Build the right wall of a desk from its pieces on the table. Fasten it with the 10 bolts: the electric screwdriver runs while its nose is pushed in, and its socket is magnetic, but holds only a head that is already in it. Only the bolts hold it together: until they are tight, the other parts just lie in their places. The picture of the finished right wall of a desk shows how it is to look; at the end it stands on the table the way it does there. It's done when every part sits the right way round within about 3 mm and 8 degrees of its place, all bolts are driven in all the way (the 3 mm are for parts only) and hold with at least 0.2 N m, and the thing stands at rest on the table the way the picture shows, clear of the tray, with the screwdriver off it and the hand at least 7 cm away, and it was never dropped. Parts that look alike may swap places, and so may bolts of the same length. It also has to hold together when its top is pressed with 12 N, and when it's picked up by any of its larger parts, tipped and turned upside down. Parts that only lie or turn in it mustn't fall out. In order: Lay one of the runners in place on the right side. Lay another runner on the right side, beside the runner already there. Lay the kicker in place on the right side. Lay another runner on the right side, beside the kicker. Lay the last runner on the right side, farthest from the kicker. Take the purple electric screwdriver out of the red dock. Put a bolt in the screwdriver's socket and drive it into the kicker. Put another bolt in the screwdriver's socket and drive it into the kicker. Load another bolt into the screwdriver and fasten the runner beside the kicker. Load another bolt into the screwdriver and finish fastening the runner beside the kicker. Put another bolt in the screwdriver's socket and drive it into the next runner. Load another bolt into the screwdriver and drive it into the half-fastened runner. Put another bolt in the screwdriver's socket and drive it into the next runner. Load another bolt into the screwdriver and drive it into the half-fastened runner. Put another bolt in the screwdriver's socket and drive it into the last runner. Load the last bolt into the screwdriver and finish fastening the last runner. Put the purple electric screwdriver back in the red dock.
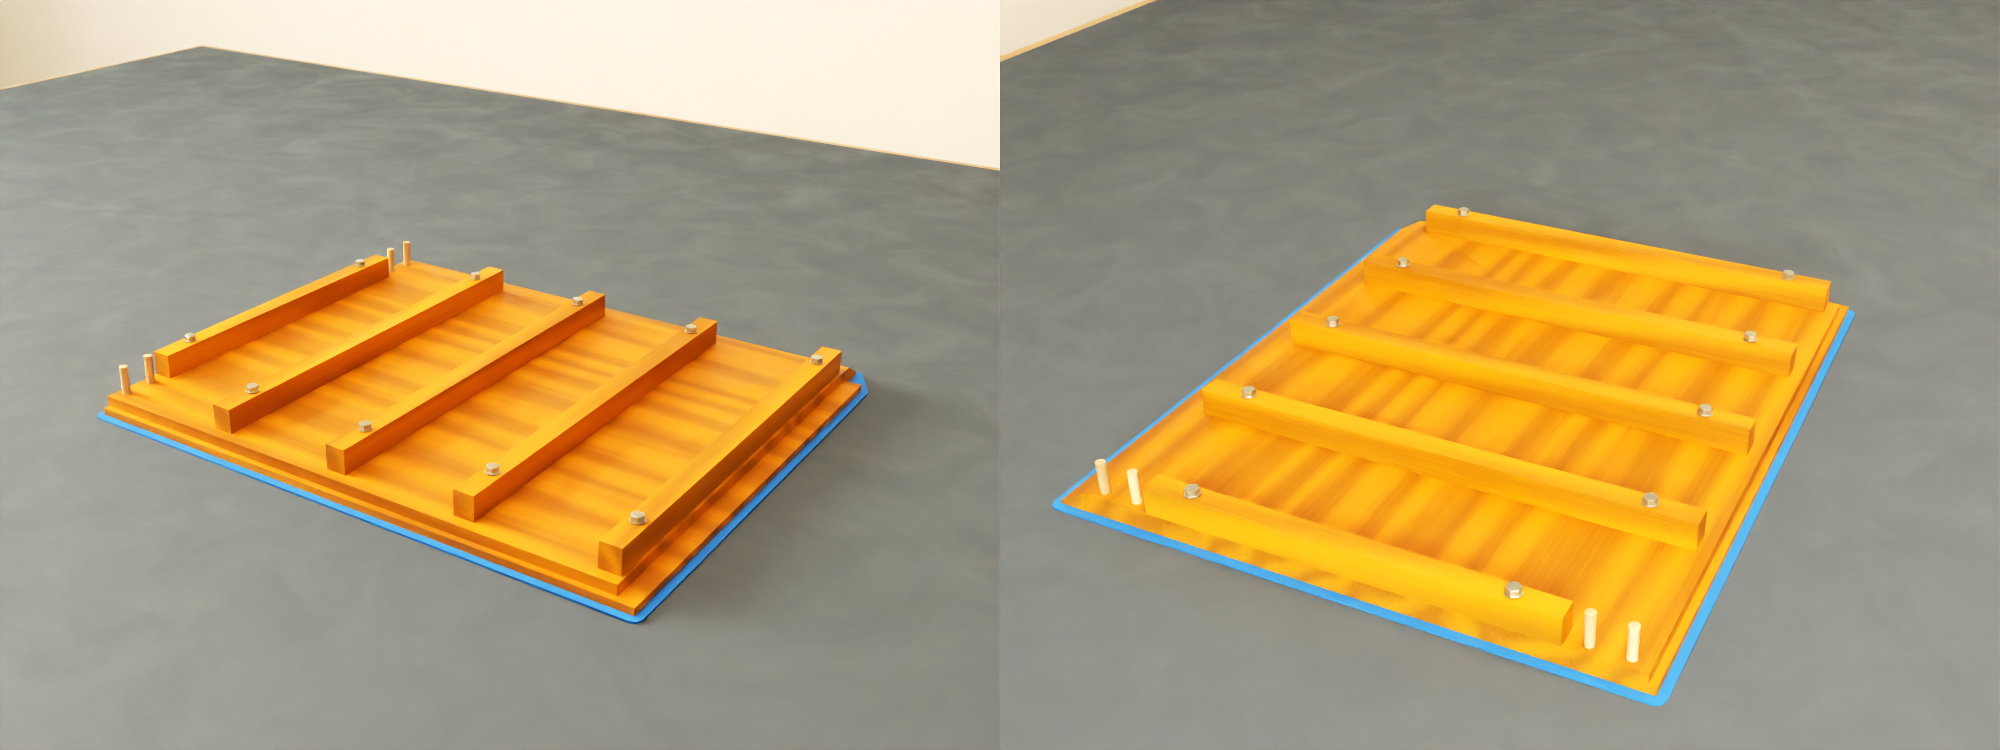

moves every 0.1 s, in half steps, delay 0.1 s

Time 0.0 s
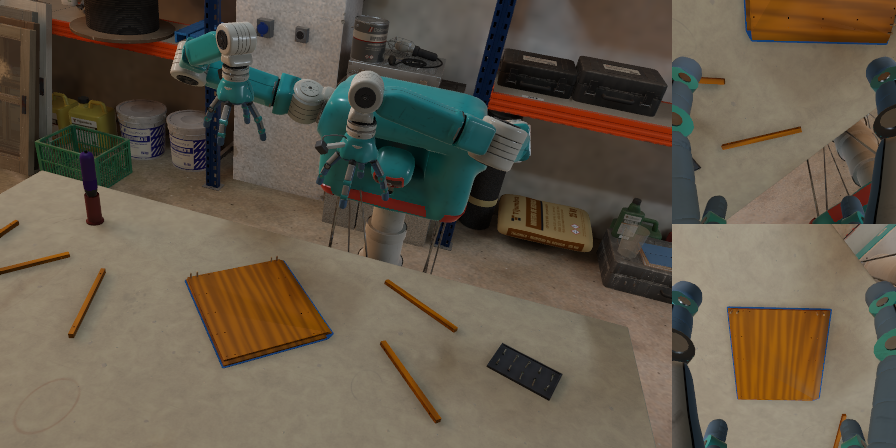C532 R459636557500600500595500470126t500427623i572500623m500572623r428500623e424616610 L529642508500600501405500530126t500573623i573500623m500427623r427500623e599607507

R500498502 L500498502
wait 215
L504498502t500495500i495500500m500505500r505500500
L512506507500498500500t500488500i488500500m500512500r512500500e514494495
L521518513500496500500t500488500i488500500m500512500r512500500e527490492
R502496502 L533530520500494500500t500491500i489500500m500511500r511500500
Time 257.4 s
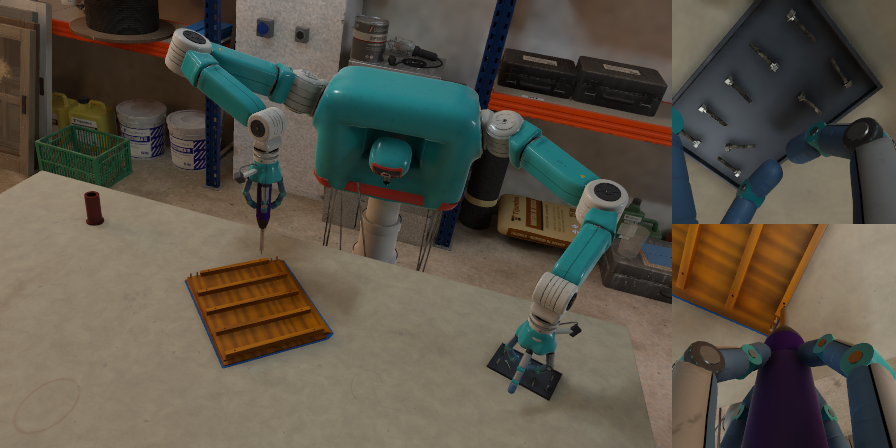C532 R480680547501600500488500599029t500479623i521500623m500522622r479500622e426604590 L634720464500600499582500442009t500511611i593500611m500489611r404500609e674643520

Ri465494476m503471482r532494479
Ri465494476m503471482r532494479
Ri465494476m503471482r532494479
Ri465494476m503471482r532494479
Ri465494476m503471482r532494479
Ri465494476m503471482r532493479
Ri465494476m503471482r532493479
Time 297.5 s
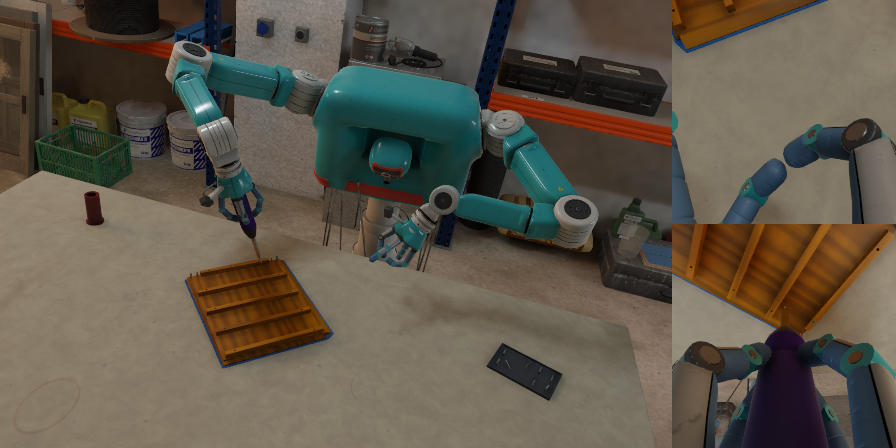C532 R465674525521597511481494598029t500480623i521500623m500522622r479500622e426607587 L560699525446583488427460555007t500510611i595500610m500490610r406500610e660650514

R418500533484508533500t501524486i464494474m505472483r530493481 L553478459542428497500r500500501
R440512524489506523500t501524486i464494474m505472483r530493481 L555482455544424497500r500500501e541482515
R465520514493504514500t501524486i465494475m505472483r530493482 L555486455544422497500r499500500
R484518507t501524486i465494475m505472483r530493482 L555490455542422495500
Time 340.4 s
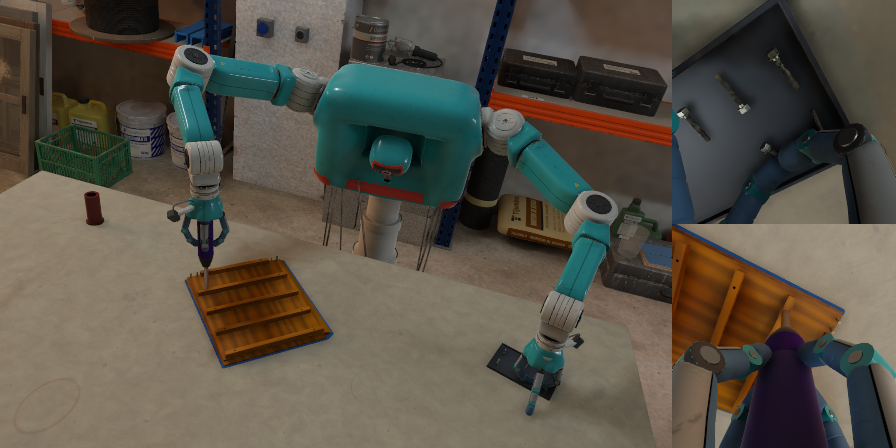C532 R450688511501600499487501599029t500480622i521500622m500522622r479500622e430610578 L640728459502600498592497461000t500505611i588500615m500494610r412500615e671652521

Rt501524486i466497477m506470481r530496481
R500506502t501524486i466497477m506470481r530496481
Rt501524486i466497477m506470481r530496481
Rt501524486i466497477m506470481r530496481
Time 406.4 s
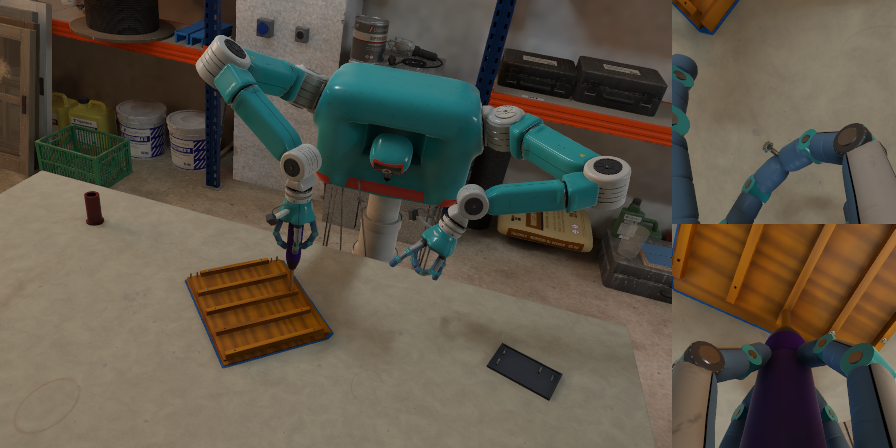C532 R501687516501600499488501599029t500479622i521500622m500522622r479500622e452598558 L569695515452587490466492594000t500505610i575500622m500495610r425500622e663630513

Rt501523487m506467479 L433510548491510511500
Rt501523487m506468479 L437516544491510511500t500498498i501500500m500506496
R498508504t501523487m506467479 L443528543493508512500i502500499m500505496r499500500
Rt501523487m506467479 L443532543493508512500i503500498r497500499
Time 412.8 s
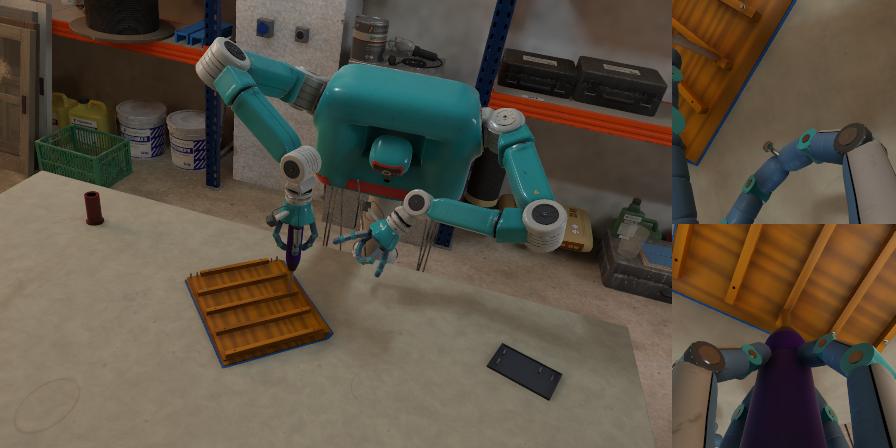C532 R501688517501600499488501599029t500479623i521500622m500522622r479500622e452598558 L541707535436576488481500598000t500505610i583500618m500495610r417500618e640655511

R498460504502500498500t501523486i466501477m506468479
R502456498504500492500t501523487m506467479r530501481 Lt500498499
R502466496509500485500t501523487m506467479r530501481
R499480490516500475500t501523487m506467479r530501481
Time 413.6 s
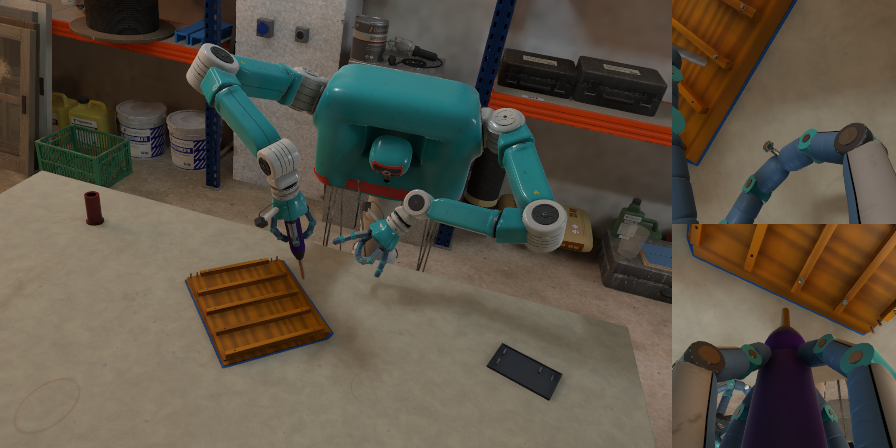C532 R501680513530593519486485598029t500479623i521500622m500522622r479500622e445608559 L541707535436576488481500598000t500505610i583500618m500495610r417500618e640655511

R503498482525500459500t501523487i466501477m506467479r530501481
R503500484525500459500t501523487m506467479r530501481
R503500486527500460500t501523487i466501478m506467479r530501481
R505502488526500462500t501523487i466501478m506467479r530501481
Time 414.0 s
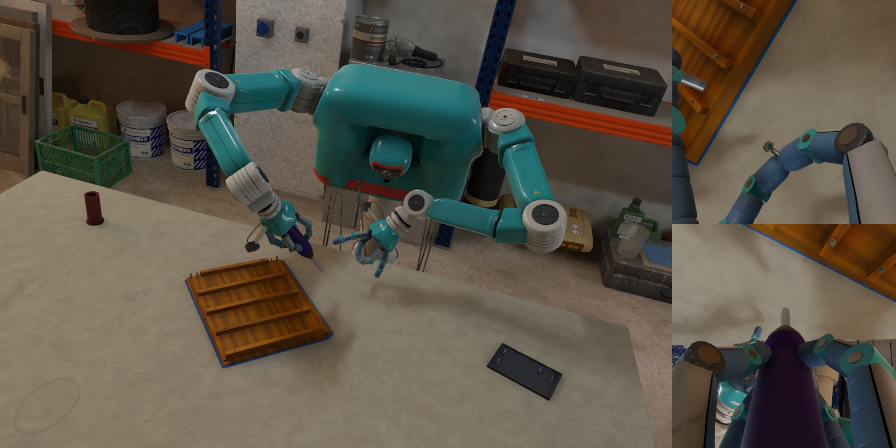C532 R502680510557574536479471593029t500479623i521500622m500522622r479500622e446622555 L541707535436576488481499598000t500505610i583500618m500495610r417500618e640655511

R508504493522500463500t501523487m506467479r530501481
R508504498518500469500t501523487i465501476m506467479r530501481
R508504506513500479500t501523487i465501476m506467479r530501481
R511504517509500489500t501523487i466501477m506467479r530501481
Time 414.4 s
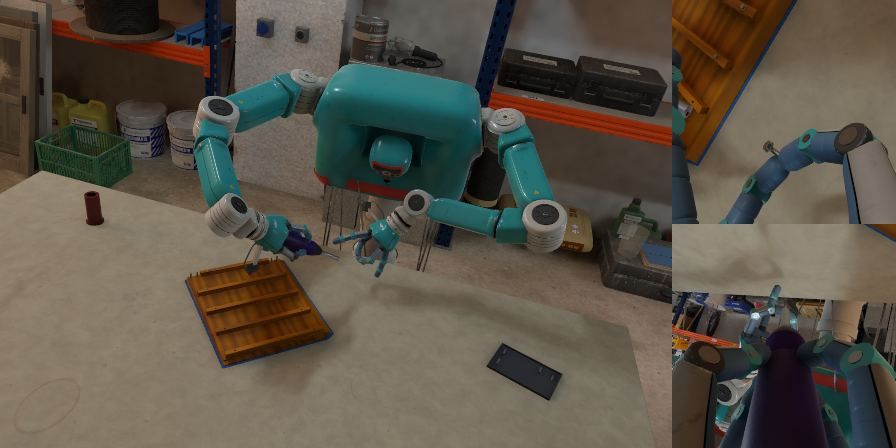C532 R504681508573551546470463588029t500479623i521500622m500522622r479500622e450633552 L541707535436576488481499598000t500505610i583500618m500495610r417500618e640655511

R514506525504500494500t501523487i466501477m506467479r530501481
R512504525t501523487i466501477m506467479r530501481
R509502521t501523487m506467479r530501481
R505500512t501523487m506467479r530501481
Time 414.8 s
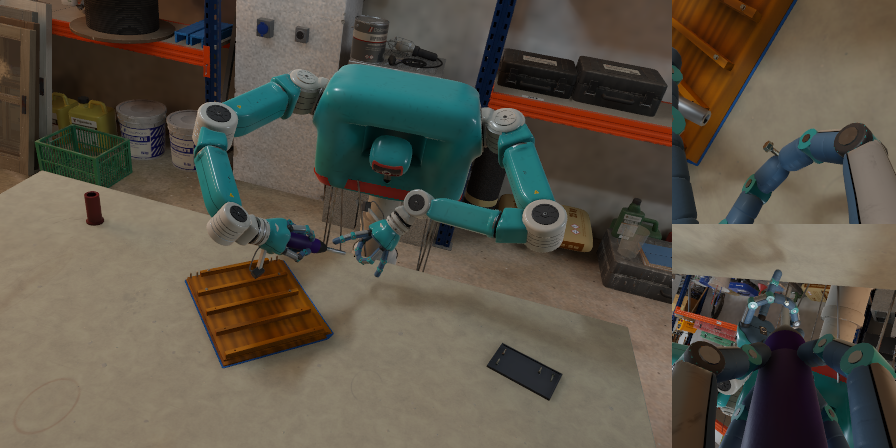C532 R507683513575547547469462587029t500479623i521500622m500522622r479500622e447634554 L541707535436576488481499598000t500505610i583500618m500495610r417500618e640655511

Rt501523487m506467479r530501481
Rt501523487m506467479r530501481
Rt501523487m506467479r530501481
Rt501523487m506467479r530501481
Rt501523487m506467479r530501481 Lt500498500
Rt501523487m506467479r530501481
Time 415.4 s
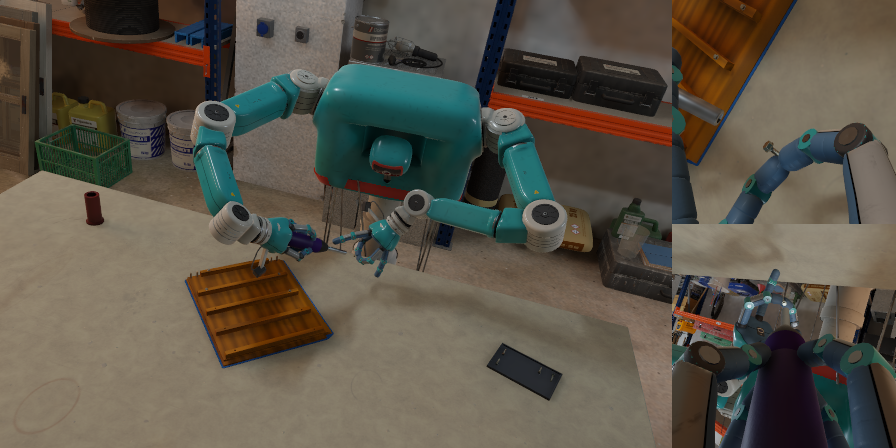C532 R507683514574547547469462587029t500479623i521500622m500522622r479500622e447634554 L541707535436576488481499598000t500505610i583500618m500495610r417500618e640655511

Rt501523487m506467479r530501481
Rt501523487m506467479r530501481 Lm500506495
Rt501523487m506467479r530501481
Rt501523487m506467479r530501481
Rt501523487m506467479r530501481
Rt501523487m506467479r530501481
Rt501523487m506467479r530501481
Rt501523487m506467479r530501481
Rt501523487m506467479r530501481
R500496502t501523487m506467479r530501481
Rt501523487m506467479r530501481
Rt501523487m506467479r530501481
Rt501523487m506467479r530501481
Rt501523487m506467479r530501481
Rt501523487m506467479r530501481
Rt501523487m506467479r530501481
Rt501523487m506467479r530501481
Rt501523487m506467479r530501481
Rt501523487m506467479r530501481
R502496502500502500500t501523487m506467479
R504494506502504504500t501523487m506467479
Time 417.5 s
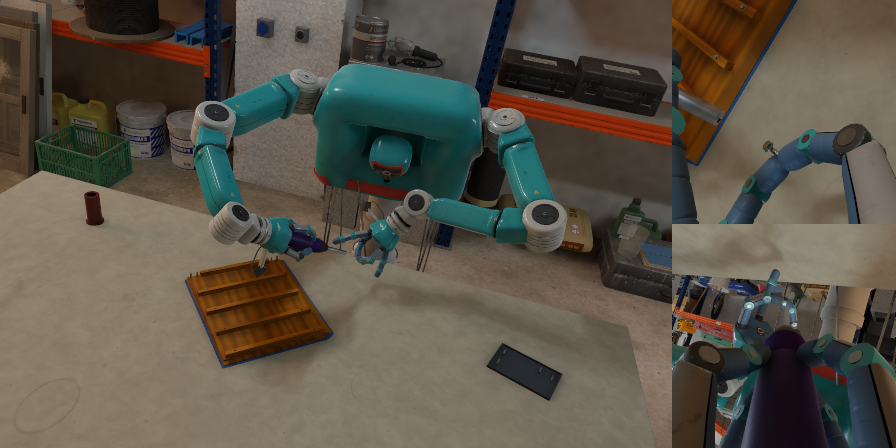C532 R507684514574547547469462587029t500479623i521500622m500522622r479500622e447634554 L541707535436576488481499598000t500505611i583500618m500495611r417500618e640655511

R505490510505510510500t501523487m506467479
R511486513509516519500t501523487m506467479e485464509
R517484517511520523500t501523487m506467479 Le498498498
R519482517512522525500t501523487m506467479
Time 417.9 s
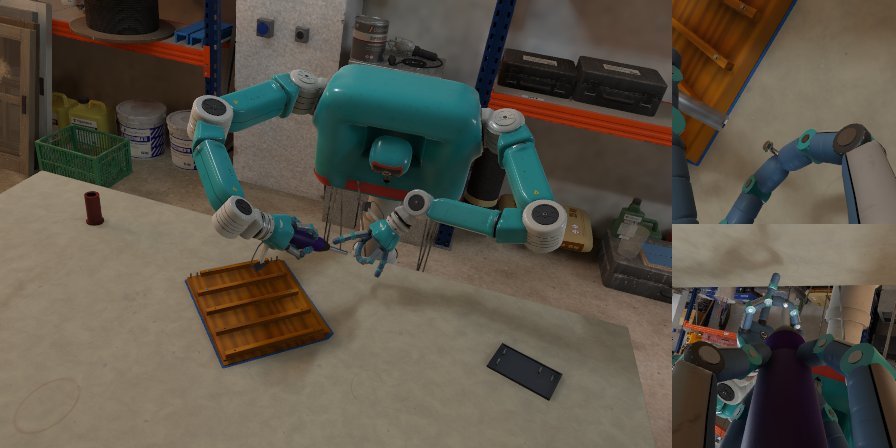C532 R509683515573553543481455587029t500479623i521500622m500522622r479500622e444628556 L541707535436576488481499598000t500505611i583500618m500495611r417500618e640656511

R519480517512522527500t501523487m507467479
R519486521514522527500t501523486i465501476m507467478r530501481
R519484519513520523500t501523487m507467479
R513488515507514516500t501523487m507467479
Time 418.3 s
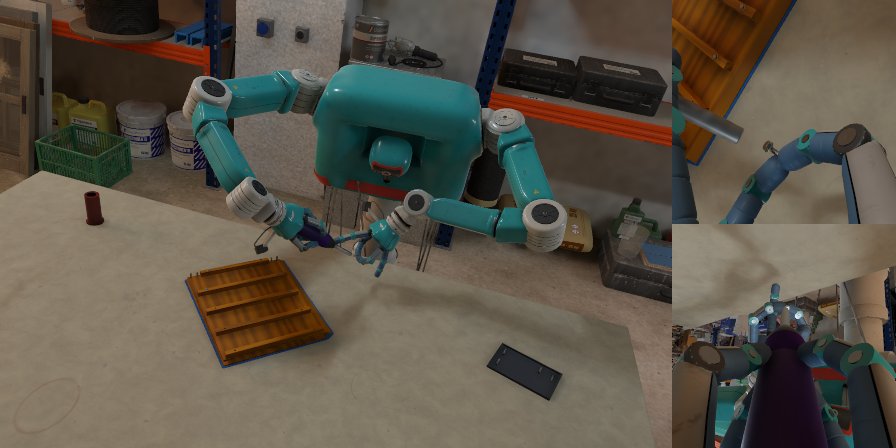C532 R513680519569563537505445583029t500479623i521500622m500522622r479500622e443618558 L541707535436576488481499598000t500505611i583500618m500495611r417500618e640655511

R509494511503508510500t501523487i466501477m507467479
R506496506t501523487m507467479 L502494502
R504496502t501523487m507467479
R502496502t501523486i465501476m507467478r530501481
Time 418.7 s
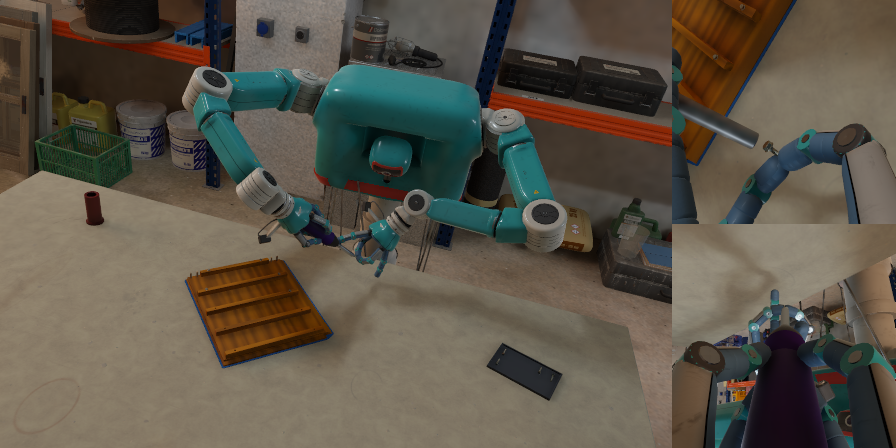C532 R515680521567566535514444582029t500479623i521500622m500522622r479500622e443616559 L541707535436576488481499598000t500505611i583500618m500495611r417500618e640655511

Rt501523486m507467478r530501481
Rt501523487m507467479
Rt501523487i466501477m507467479
Rt501523487m507467479
Rt501523487m507467479
Rt501523486i465501476m507467478
Rt501523486m507467478
Rt501523487m507467479
Rt501523487i466501477m507467479
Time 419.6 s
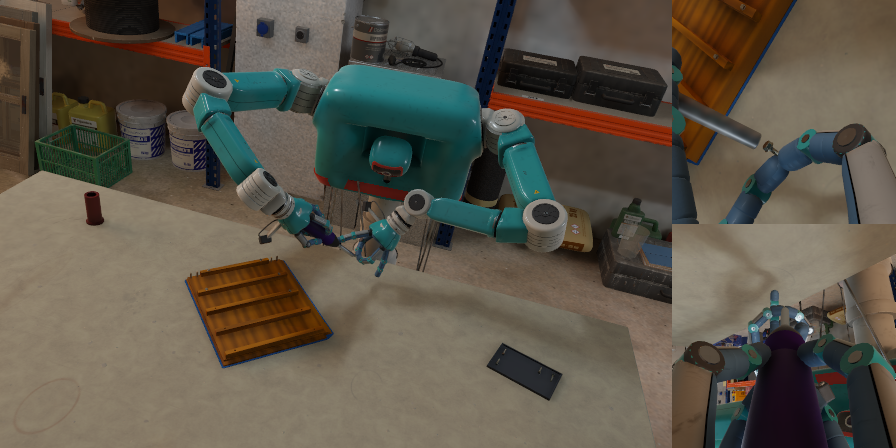C532 R515680521567566535513444582029t500479623i521500622m500522622r479500622e443616559 L542707535436576488481499598000t500505611i583500618m500495611r417500618e640655511

Rt501523487m507467479
Rt501523487m507467479
Rt501523486i465501476m507467478
Rt501523486m507467478
Rt501523487m507467479
Rt501523487i466501477m507467479
R502494504t501523487m507467479
R504496504t501523487m507467479
R504496504t501523487i465501476m507467479
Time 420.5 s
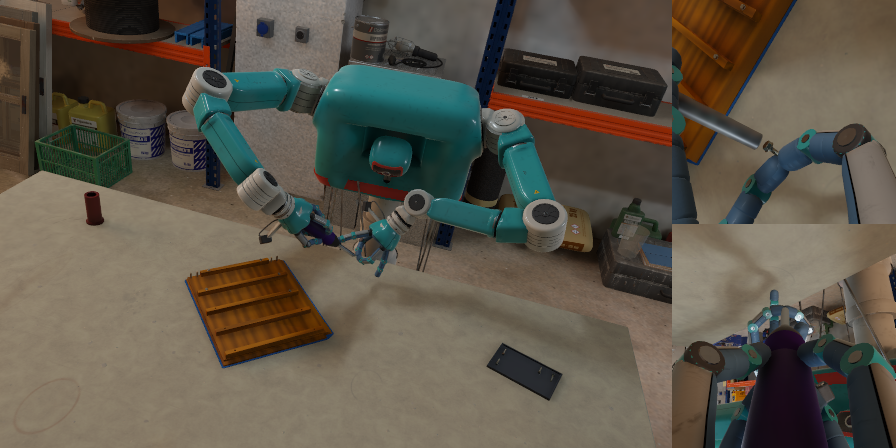C532 R515680521567566535513444582029t500479623i521500622m500522622r479500622e443616559 L541707535436576488481499598000t500505611i583500618m500495611r417500618e640655511

R504498504t501523487m507467479
R504498504t501523487m507467479
Rt501523487m507467479
R502496502t501523487m507467479
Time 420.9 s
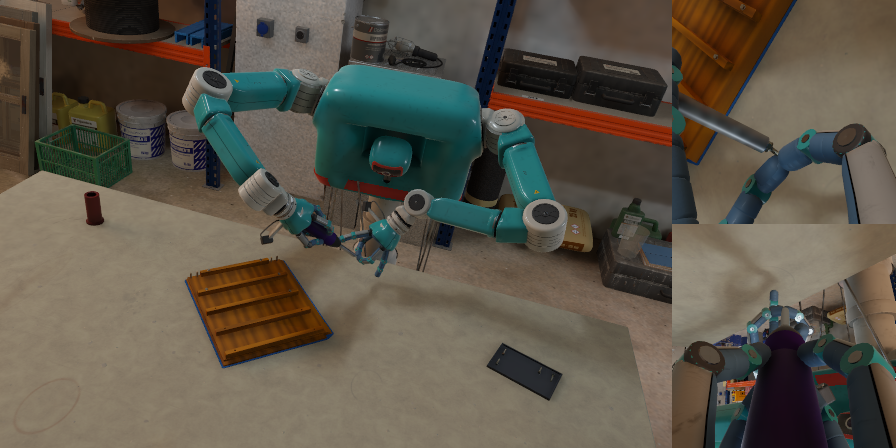C532 R516681522567566535513444582029t500479623i521500622m500522622r479500622e443616558 L542707535436576488481499598000t500505611i583500618m500495611r417500618e640655511

R502498502496496498500t501523487i466501477m507467479
R502498502486486493500t501523487m507467479
R502496502490490495500t501523487m507467479r530501482
R502494504510510505500t501523487i465501476m507467479
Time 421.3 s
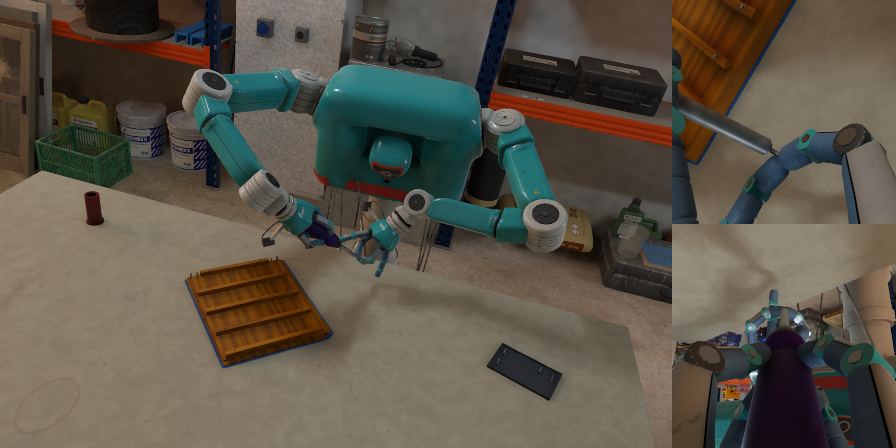C532 R516681521566566535507448585029t500479623i521500622m500522622r479500622e443617558 L542707535436576488481499598000t500505611i583500618m500495611r417500618e640655511

R500494504521520511500t501523487m507467479 Lt500498498i499500501m500507494r501500500
R500496502519520511500t501523487m507467479 Lt500497498i497500501m500508493r503500501
R500496502508508504500t501523487m507467479 Lr504500502
R502494502492492496500t501523487m507467479 Li498500501r504500502
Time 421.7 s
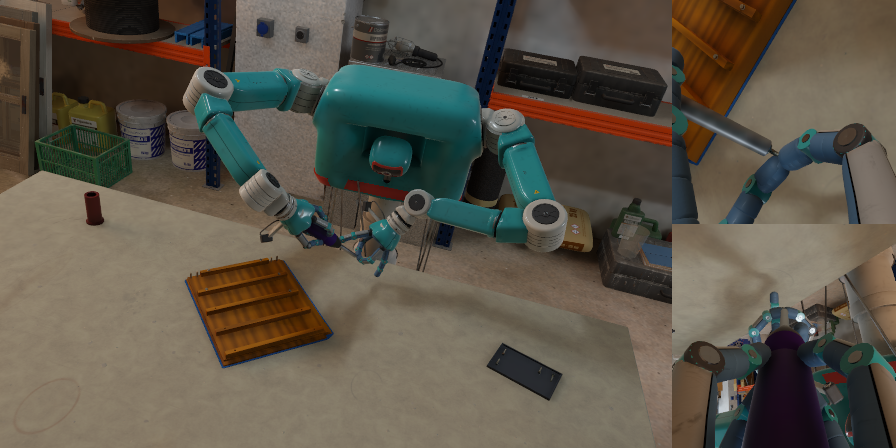C532 R516681522566566535520439577029t500479623i521500622m500522622r479500622e444616558 L542707535436576488481499598000t500505611i580500620m500495610r420500619e640655511

R500494502486486493500t501523487m507467479 Li497500502
R500496502492492496500t501523487m507467479 Lt500498499i498500501m500506495r501500500
Rt501523487m507467479 Li501500500r498500499
Rt501523487m507467479 Li503500498r496500498
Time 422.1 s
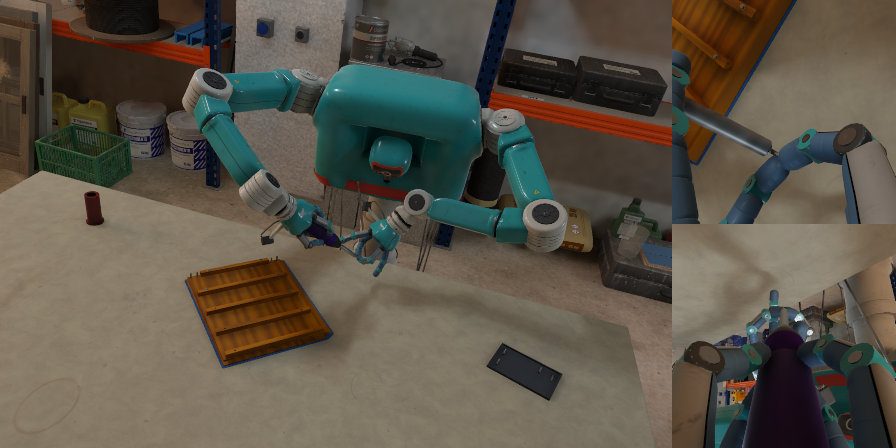C532 R516681522567566535513443581029t500479623i521500622m500522622r479500622e443617558 L542707535436576488481499598000t500505611i579500621m500495610r422500620e640655511

Rt501523487m507467479 Li503500498r496500498
Rt501523487m507467479 Li502500498r497500499
Rt501523487m507467479 Li502500499r498500499
Rt501523487m507467479
Rt501523487m507467479
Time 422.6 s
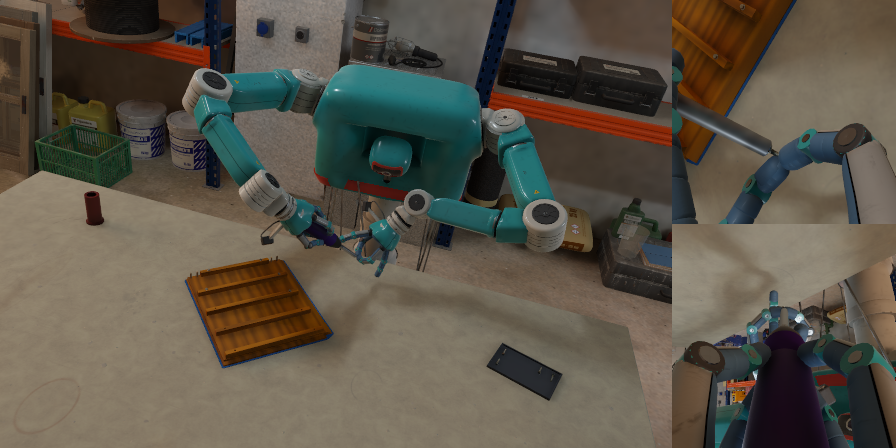C532 R516681522567566535513443581029t500479623i521500622m500522622r479500622e443617558 L542707535436576488481499598000t500505611i583500618m500495610r418500618e640655511

Rt501523487m507467479
Rt501523487m507467479 Lr499500500
Rt501523487m507467479
Rt501523487m507467479
Rt501523487m507467479
Rt501523487m507467479 Lr499500499
Rt501523487m507467479
Rt501523487m507467479 Lr500500499
Rt501523487m507467479 Lr501500500
Rt501523487m507467479
Rt501523487m507467479
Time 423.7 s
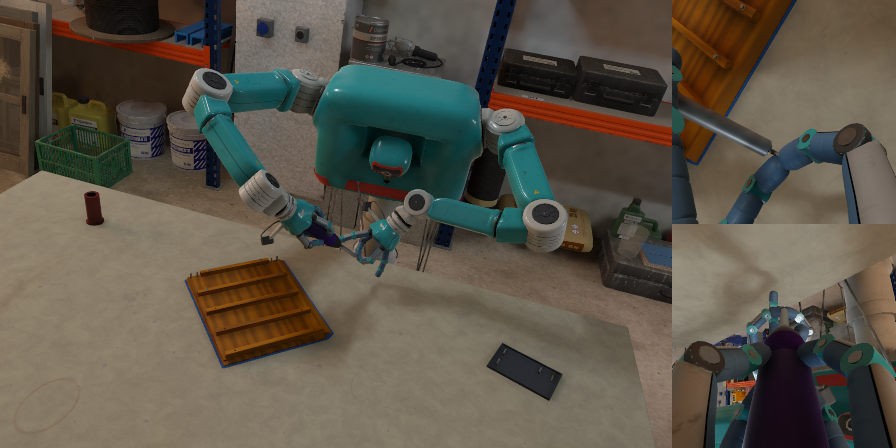C532 R516681522567566535513443581029t500479623i521500622m500522622r479500622e443617558 L542707535436576488481499598000t500505611i583500618m500495611r417500618e640655511

Rt501523487m507467479 Lm500505496
Rt501523487m507467479
Rt501523487m507467479
Rt501523487m507467479
Rt501523487m507467479
Rt501523487m507467479
Rt501523487m507467479
Rt501523487m507467479 Lt500498498
Rt501523487m507467479
Rt501523487m507467479
Rt501523487m507467479
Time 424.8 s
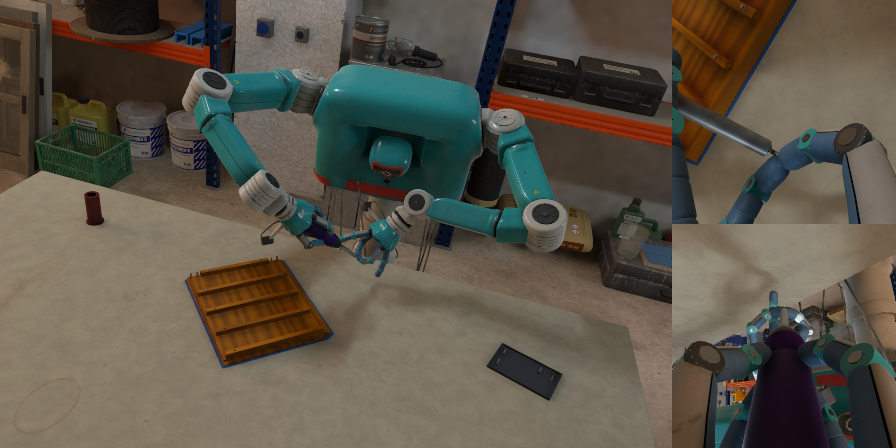C532 R516681522567566535513443581029t500479623i521500622m500522622r479500622e443617558 L542707535436576488481499598000t500506611i583500618m500495610r417500618e640655511

Rt501523487m507467479
Rt501523487m507467479
Rt501523487m507467479
Rt501523487m507467479r529501482
Rt501523487m507467479
Rt501523487m507467479
Rt501523487m507467479
Rt501523487m507467479
Rt501523487m507467479
Rt501523487m507467479
Rt501523487m507467479
Rt501523487m507467479
Rt501523487m507467479
Rt501523487m507467479
Rt501523487m507467479
Rt501523487m507467479
Rt501523487m507467479 L500498500t500498499m500504497
Rt501523487m507467479 Lt500499500m500501499
Rt501523487m507467479 L500496502t500501500m500499500
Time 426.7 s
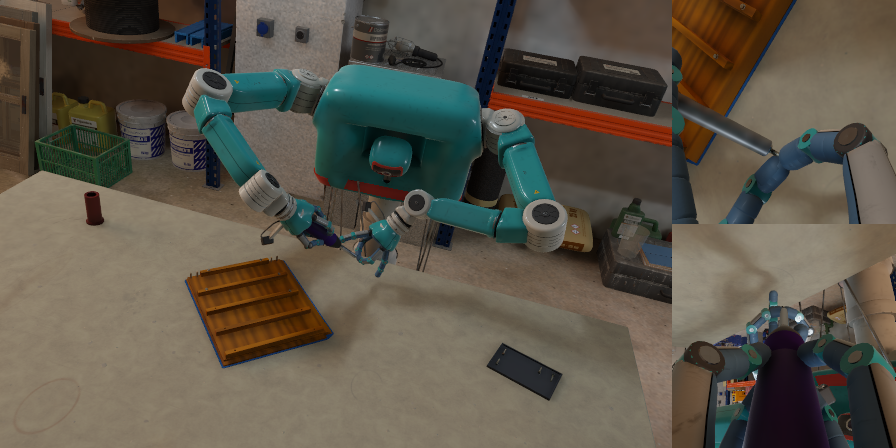C532 R516681522567566535513443581029t500479623i521500622m500522622r479500622e443617558 L541707535436576488481499598000t500506611i583500618m500495611r417500618e640655511

Rt501523487m507467478 Lt500502500m500498500
Rt501523487m507467478 Lt500504500m500497500
Rt501523487m507467478 Lt500505500m500495500
Rt501523486m507467478 Lt500505500i506500496m500495500r494500496
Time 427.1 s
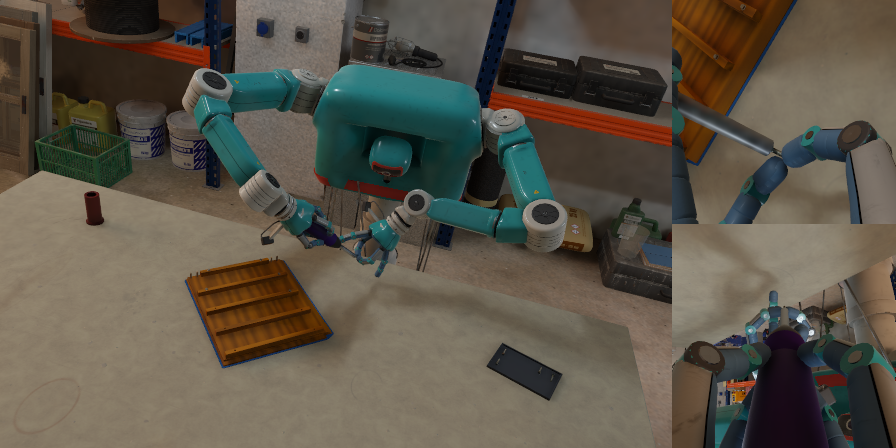C532 R516681522567566535513443581029t500479623i521500622m500522622r479500622e443617558 L541707535436576488481499598004t500510611i583500618m500492611r417500618e640655511

Rt501523486m507467478 Lt500503500i510500493m500496500r491500494
Rt501523486m507467478 Li510500493r490500493
Rt501523487m507467479 Li508500494m500498501r492500494
Rt501523487m507467478 Li506500495r496500497
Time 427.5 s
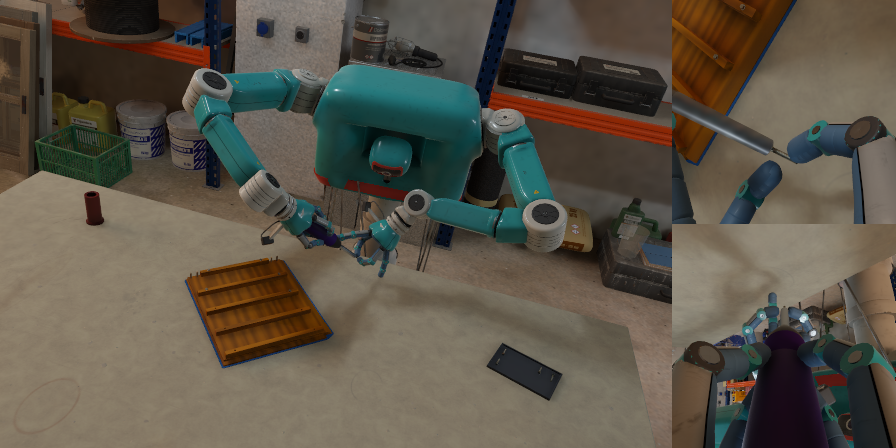C532 R516681522567566535513443581029t500479622i521500622m500522622r479500622e443617558 L541707535436576488481500598011t500512611i592500612m500488611r407500611e640655511

Rt501523487m507467478 Li505500495r497500498
Rt501523486m507467478 Li505500496
R498490500t501523486m507467478 Li502500498r499500499
R492486498t501523487m507467478
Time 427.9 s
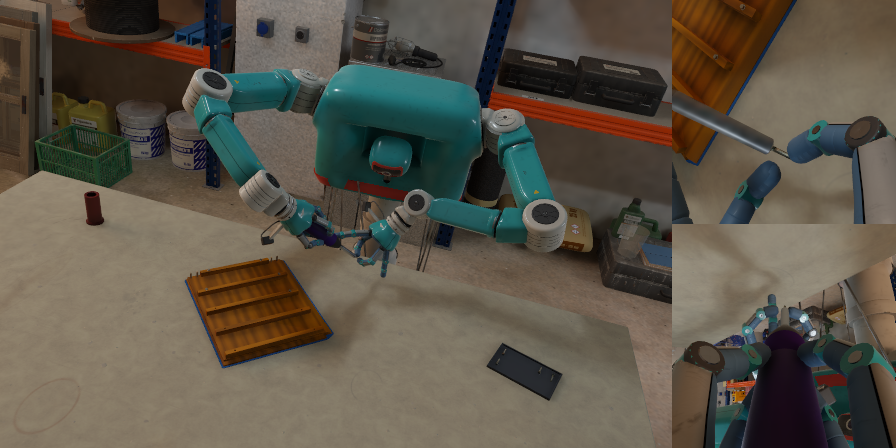C532 R516681522567566535513443581029t500479622i521500622m500522622r479500622e443617558 L541707535436576488481500598012t500512611i597500607m500487611r404500609e640655511

R484478493t501523487m507467478 Li499500501
R479472485t501523487m507467478
R478468467t501523486m507467478
R477470450496498502500t501523486m507467478
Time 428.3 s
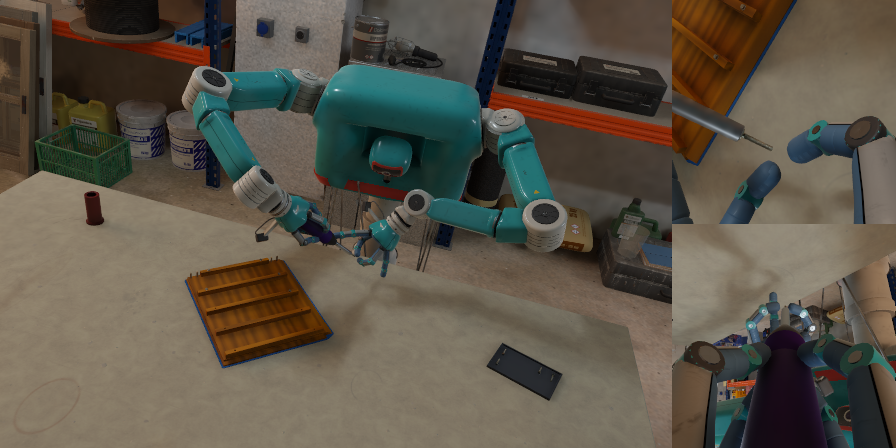C532 R512677517567566535513443581029t500479622i521500622m500522622r479500622e444616558 L541707535436576488481500598012t500512611i597500608m500487611r404500609e640655511

R459474449487494509500t501523487m507467478 L502498502
R437480456479490519500t501523487m507467478 L504500504m500501500
R420484467470484526500t501523487m507467478 L515506509t500498499i498500501m500504498r501500501
R413490477468480530500t501523486m507467478 L534512508502498498500t500496497i495500504m500507495r504500503
